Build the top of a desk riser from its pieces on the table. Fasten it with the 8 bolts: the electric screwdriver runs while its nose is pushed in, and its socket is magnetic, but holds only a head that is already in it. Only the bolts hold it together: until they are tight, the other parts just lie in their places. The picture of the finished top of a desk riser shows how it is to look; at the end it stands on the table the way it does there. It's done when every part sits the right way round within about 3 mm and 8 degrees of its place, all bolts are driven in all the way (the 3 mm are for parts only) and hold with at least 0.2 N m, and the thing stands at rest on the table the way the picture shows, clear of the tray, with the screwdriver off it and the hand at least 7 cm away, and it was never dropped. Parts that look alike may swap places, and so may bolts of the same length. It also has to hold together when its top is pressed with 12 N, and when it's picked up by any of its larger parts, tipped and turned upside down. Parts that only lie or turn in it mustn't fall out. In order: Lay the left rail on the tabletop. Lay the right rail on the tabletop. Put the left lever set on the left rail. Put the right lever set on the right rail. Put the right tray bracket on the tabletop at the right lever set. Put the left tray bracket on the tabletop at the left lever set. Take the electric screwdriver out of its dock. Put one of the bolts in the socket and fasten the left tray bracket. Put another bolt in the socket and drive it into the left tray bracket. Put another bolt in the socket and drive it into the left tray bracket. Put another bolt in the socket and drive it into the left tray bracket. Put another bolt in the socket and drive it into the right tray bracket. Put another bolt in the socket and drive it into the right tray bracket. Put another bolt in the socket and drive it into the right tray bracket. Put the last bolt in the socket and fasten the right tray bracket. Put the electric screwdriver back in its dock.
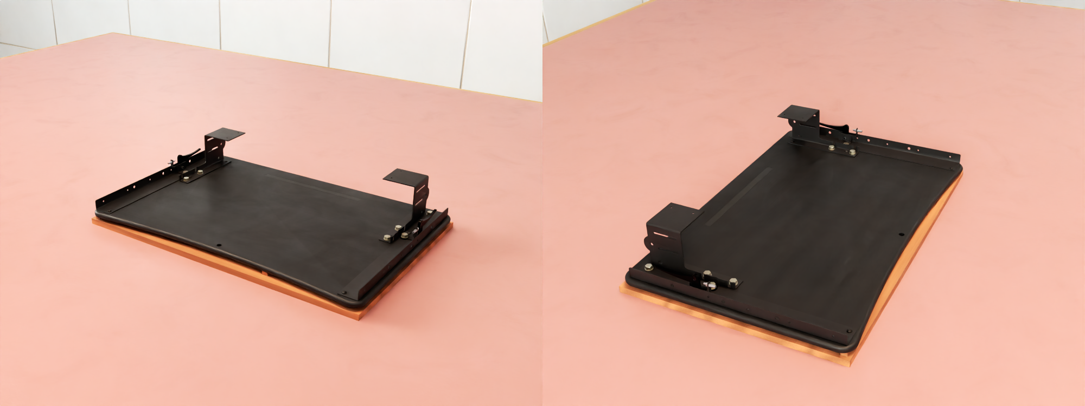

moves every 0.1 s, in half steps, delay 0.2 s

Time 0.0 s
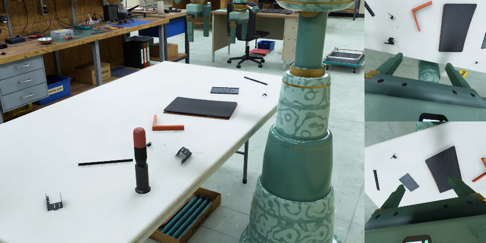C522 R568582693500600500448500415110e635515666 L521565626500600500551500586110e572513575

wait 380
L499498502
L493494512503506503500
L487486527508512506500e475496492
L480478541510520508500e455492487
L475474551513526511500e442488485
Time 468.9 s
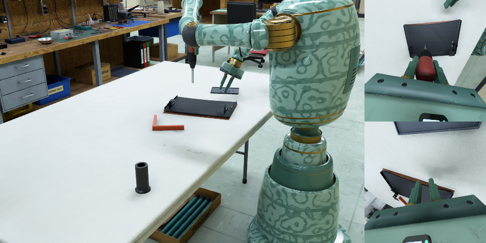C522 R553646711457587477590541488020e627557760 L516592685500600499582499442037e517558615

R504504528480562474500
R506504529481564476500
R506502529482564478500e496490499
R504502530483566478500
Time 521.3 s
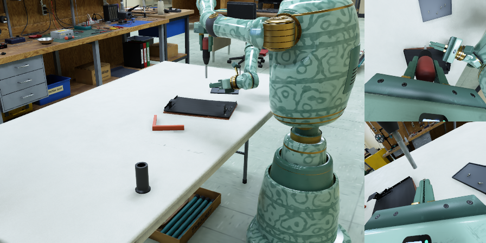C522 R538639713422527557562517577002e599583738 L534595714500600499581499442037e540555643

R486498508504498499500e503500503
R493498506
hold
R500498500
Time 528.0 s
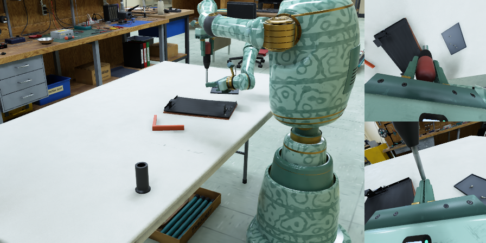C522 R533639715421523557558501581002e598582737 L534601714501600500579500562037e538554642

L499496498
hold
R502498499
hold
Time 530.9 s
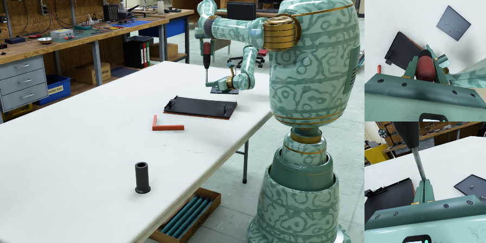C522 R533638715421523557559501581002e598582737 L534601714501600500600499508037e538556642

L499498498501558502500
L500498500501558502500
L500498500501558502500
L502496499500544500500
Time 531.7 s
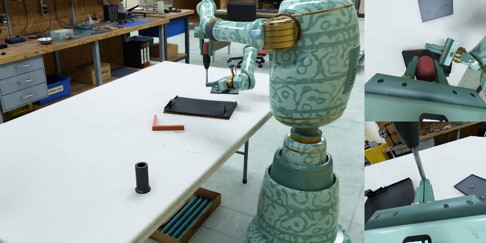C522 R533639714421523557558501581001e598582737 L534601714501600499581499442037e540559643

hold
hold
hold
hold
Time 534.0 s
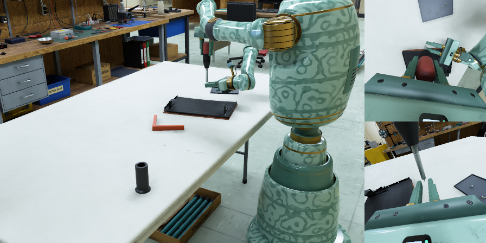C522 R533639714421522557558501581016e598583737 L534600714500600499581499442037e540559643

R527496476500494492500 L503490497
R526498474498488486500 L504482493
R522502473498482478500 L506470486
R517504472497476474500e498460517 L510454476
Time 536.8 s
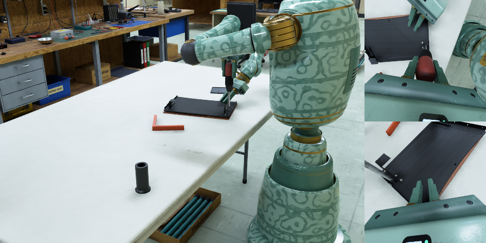C522 R551653685433564462452501588016e620572755 L556614664501600499581499442037e515573605

hold
hold
hold
hold
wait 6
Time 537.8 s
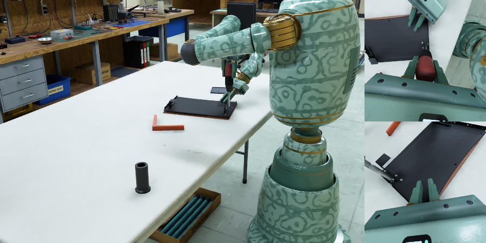C522 R551653685433564462452501587016e620572755 L556614664501600499581499442037e515573605

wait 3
L499500498
L501502498
L501504498
L500504500
L500506500
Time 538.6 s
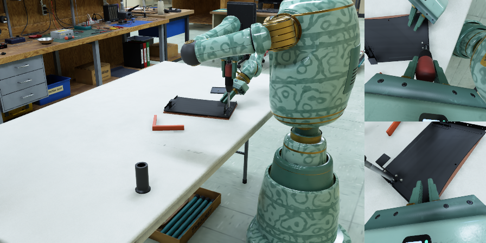C522 R551653685433564462452501587016e620572755 L556615664501600499581499442037e515573605

L500504500
L500504500
L500502500
L500502500
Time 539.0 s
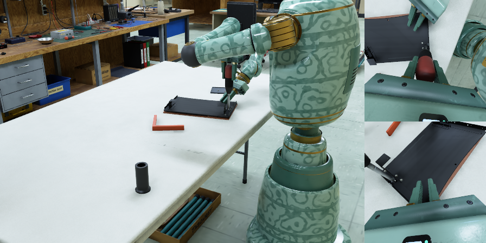C522 R551653685433564462452501587016e620572755 L556616664501600499581499442037e515575605

L500502500
L500502500
L500500500
hold
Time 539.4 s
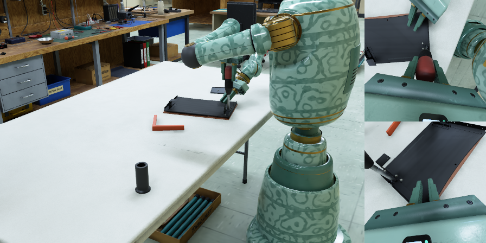C522 R551653685433564462452501587016e620572755 L556618664501600499581499442037e516576604

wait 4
L500500500
L502504499
L502506499
L502510499
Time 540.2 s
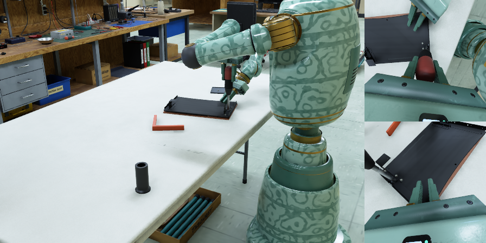C522 R551653685433564462452501587016e620572755 L556618664501600499581499442037e516576604

L500510500
L501510502
L502510499
L502510499
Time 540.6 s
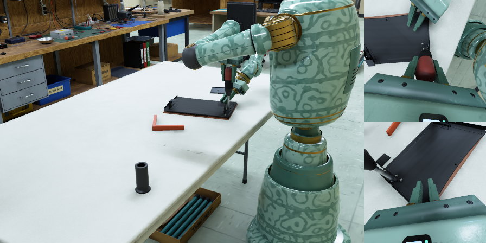C522 R551653685433564462452501587016e620572755 L556619664500600499581499442037e516577604

L502512499
hold
hold
L500512500
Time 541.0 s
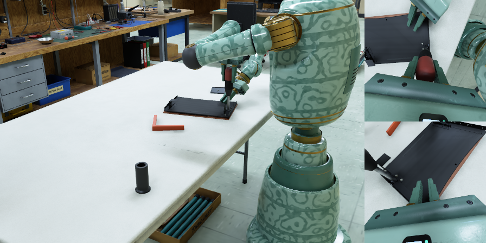C522 R551653685433564462452501587016e620572755 L556619664500600499581499442037e516577605

hold
hold
hold
hold
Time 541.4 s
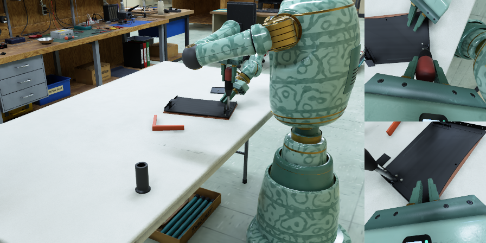C522 R551653685433564462452501587016e620572755 L556619664500600499581499442037e516577604

hold
hold
hold
hold
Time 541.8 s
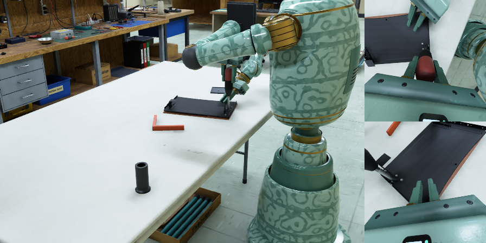C522 R551653685433564462452501587016e620572755 L556619664500600499581499442037e516577604

hold
hold
hold
hold
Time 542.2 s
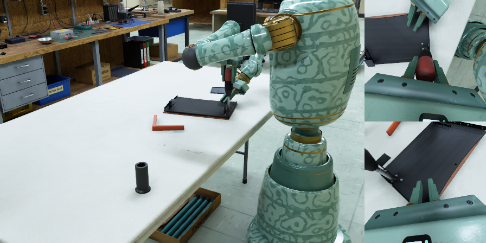C522 R551653685433564462452501587016e620572755 L556620664500600499581499442037e516577604

hold
hold
hold
hold
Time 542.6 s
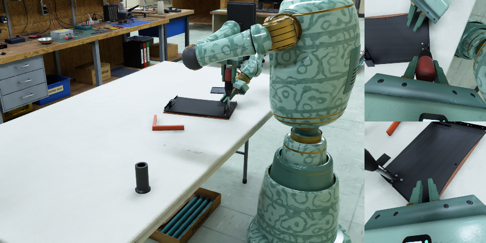C522 R551653685433564462452501587016e620572755 L556620664500600499581499442037e516577604

hold
hold
hold
hold
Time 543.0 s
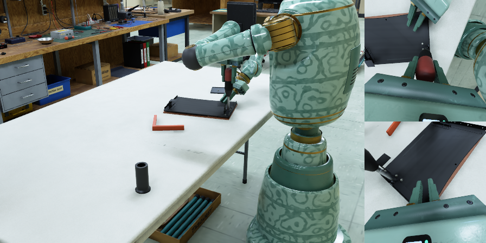C522 R551653685433564462452501587016e620572755 L556620664500600499581499442037e516577604

hold
hold
hold
hold
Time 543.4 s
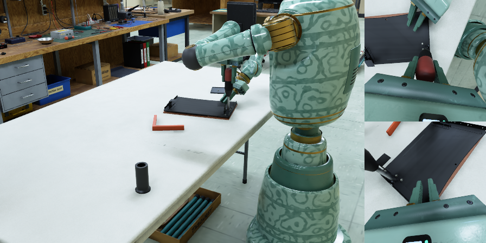C522 R551653685433564462452501587016e620572755 L556620664500600499581499442037e516577604

hold
hold
hold
hold
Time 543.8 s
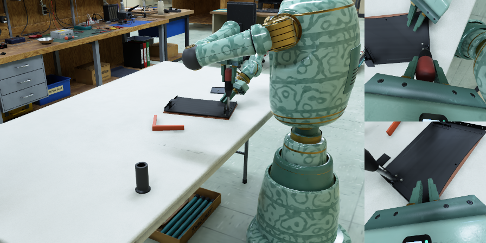C522 R551653685433564462452501587016e620572755 L556620664500600499581499442037e516577604

hold
hold
hold
hold
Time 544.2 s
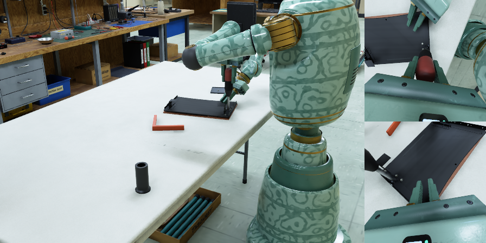C522 R551653685433564462452501587016e620572755 L556620664500600499581499442037e516577604

hold
hold
hold
hold
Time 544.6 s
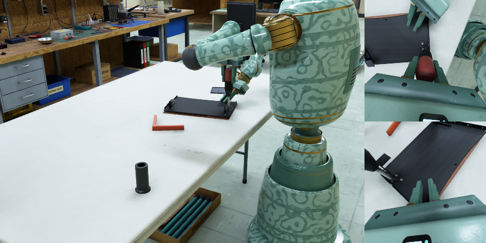C522 R551653685433564462452501587016e620572755 L556620664500600499581499442037e516577604

hold
hold
hold
hold
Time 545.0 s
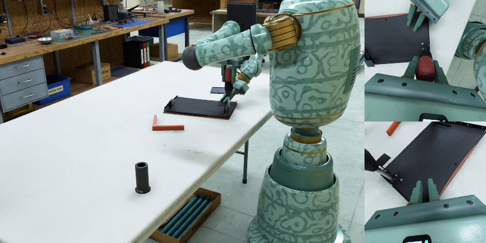C522 R551653685433564462452501587016e620572755 L556620664500600499581499442037e516577604

hold
hold
hold
hold
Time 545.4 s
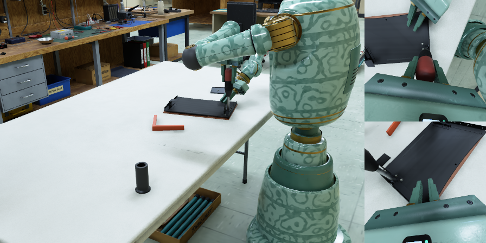C522 R551653685433564462452501587016e620572755 L556620664500600499581499442037e516577604

hold
hold
hold
hold
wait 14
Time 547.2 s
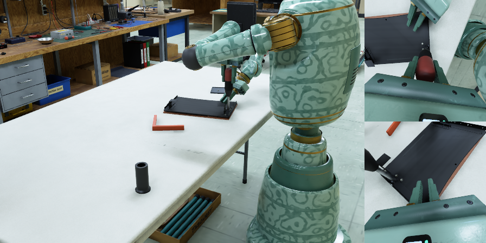C522 R551653685433564462452501587016e620572755 L556620664500600499581499442037e516577604

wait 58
L502504499
L502500499
L502494499e501506502
L502490499
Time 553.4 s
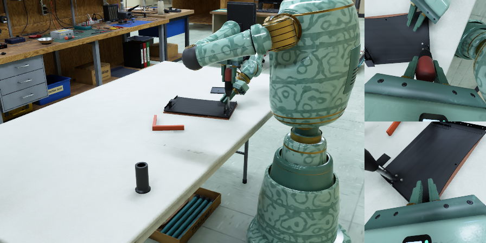C522 R551653685433564462452501587016e620572755 L556620664500600499581499442037e516577604

L502480499
R501498502 L502464499
R502486499 L500454500
R502470499 L498452501
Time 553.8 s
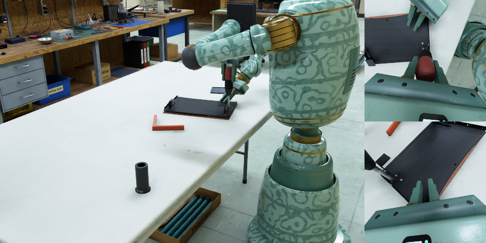C522 R551653685433564462452501587016e620572755 L556618664500600499581499442037e516576605

R501460504499504496500 L491452505
R501456510495510491504 L482454509
R500466521489518482500 L471460514
R498482532482528474500 L462466519e498482501
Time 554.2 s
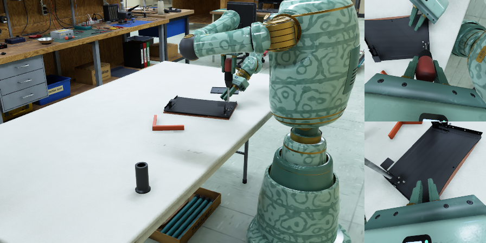C522 R551648685433564462452501588016e620567756 L556609664501600499581499442037e514567606

R499498540476536467500 L453474523
R498506546475540463500 L446478529
R497510551477544461500 L442478530
R497510551479548462500e488468495 L440478531e503494512
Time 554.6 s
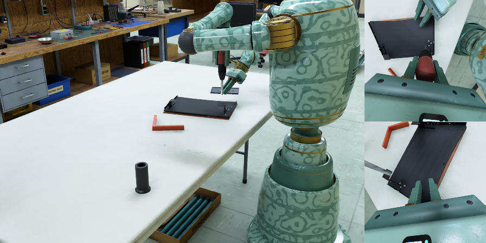C522 R551643692439572467472520594020e619558757 L547601668501600499581499442037e513563606

R499510550481550462500e498482499 L438478532
R499512550482552464500e498488499 L439480533
R499510548484552465500e499494498 L441482533
R501510548484554465500e505504503 L444484530
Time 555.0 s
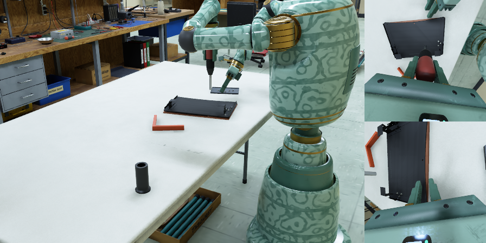C522 R551645703450582473514538591020e618551757 L534597675501600499581498442037e514561608

R503508549487554466500e510516506 L451486526
R502510551489556468500e512526505 L459488524
R499508550492556469500e506524500 L468488519
R499506550494558471500e499520498 L478492512
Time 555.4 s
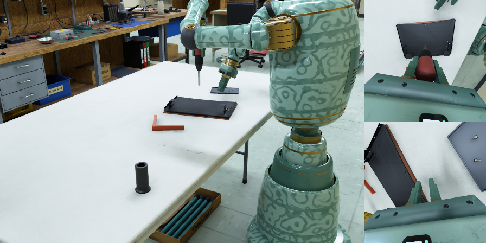C522 R550647713463591480557539573020e619552757 L522594682501600499581498442037e515560613

R499506550496558472500 L487496506
R499506550497558474500
R501506549501560475500 L498496501
R503504547504560476500
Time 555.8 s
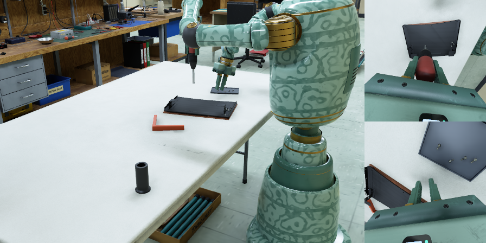C522 R550649724477597488588526539020e619556757 L517593685501600499581499442037e517559615

R500504546504556478500e478504489
R502504545505552480500
R502504537506544484500
R499500527505532488500
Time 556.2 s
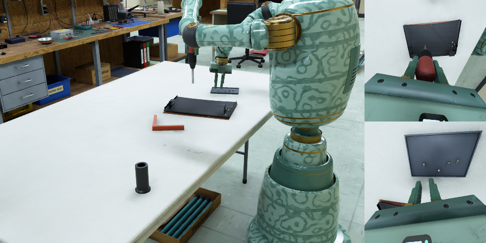C522 R550651735491600496600509497020e614555755 L516593685500600499581499442037e517559616

R500500515502518493500
hold
hold
hold
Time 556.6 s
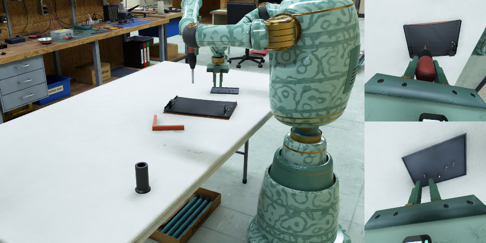C522 R550651741500600499596500473020e610555753 L516593685501600499581499442037e517559616

hold
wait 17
R502500499502500499496
R502506499
R501512498500498500494
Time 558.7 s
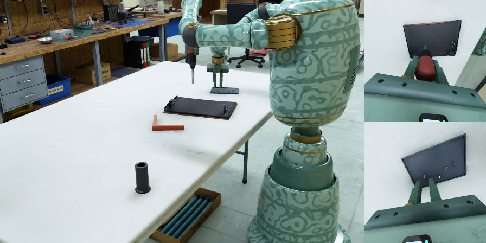C522 R550651741500600499596500472020e610555753 L516593685501600499581499442037e517559616

R501518498500496500500
R501522498501496502500
R499520498
R499512498
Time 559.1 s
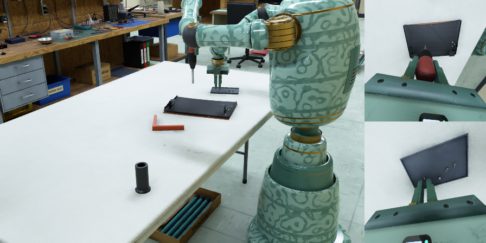C522 R550653741500600500596500473009e610557752 L516593685501600499581499442037e517559616

R501508498
R501504498
hold
hold
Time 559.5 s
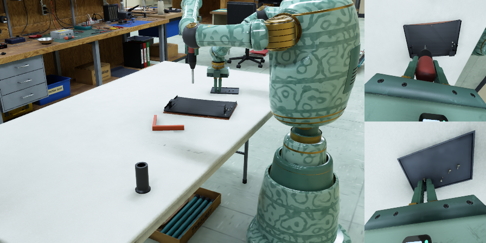C522 R550658741500600500597500475009e609559752 L516593685501600499581499442037e517559616

hold
R502502499
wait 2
R502502499500500500497
hold
R500502500500500500497
hold
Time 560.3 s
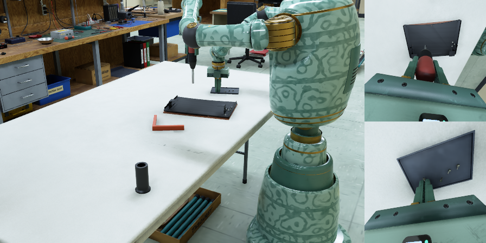C522 R550658741500600500597500474003e609559752 L516593685500600499581499442037e517559616

R500498500
R500488500500500500509
R498476501
R500468500
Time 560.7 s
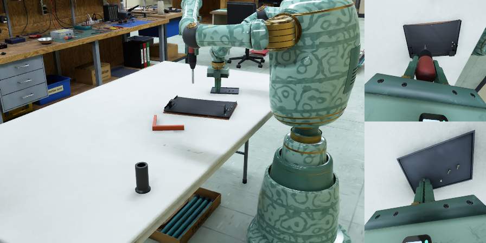C522 R550657741500600500597500475002e609559752 L516593685501600499581499442037e517559616

R500470500
R500482500
hold
hold
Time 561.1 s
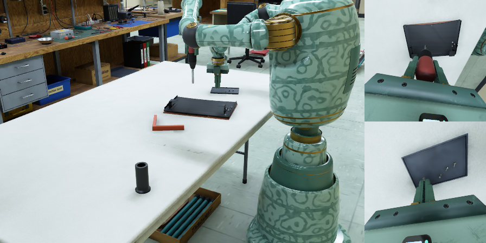C522 R550652741500600500597500475003e610556753 L516593685500600499581499442037e517559616

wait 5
R501498498500498500490
R501498496503496503500 L505496505
R498496492507492509500 L509496512
R496494487512484513500e512500507 L517496522
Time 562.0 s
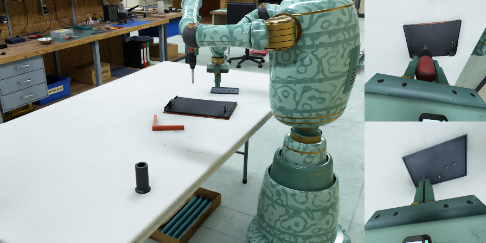C522 R550652741500600500597500475002e610556753 L516593685501600499581499442037e517559616

R493494481517478518500 L522496533
R491494475521474523500 L529496544
R491492474525470524500 L533496551501500502500
R490490472527470524500 L534496555
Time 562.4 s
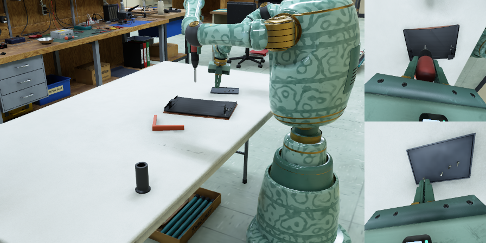C522 R548651738488599510599513489002e612556754 L520593691501600499581499442037e520559620

R490490472529470521500 L536494556
R490490472529472521500 L534496555
R492490471531472521500e495524497 L531498554
R492490469534472520500e499540496 L529502546
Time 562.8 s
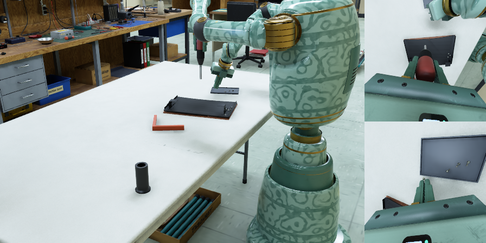C522 R546649732468592524595529515002e612555754 L527593703500600499581499442037e528557632

R490490472536474519500 L523504537
R488488472536476519500 L515504525
R490488472538476517500 L510504514
R488488472538478517500e478540481 L506502507
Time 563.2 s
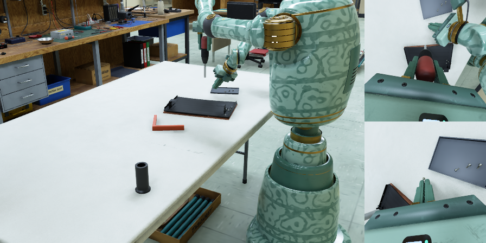C522 R543647726450578538585534541002e611562753 L532594712500600499581499442037e537555641

R490486470540480516500e489556482 L503500503
R492486469542482516500
R492484469541482514500 L502496499
R492484469543484513500
